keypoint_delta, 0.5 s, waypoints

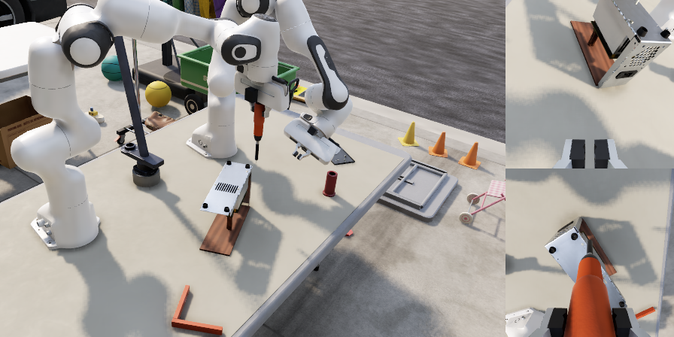R 60 623 1334, 1 100 1, 70 0 -71, 35. L 213 844 1460, -62 50 -60, -78 -34 52, 7. Camera 1012, 3 53 85, 100 -6 0

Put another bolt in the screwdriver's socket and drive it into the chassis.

R435503510529500478468500519 L530500562518540518530551530
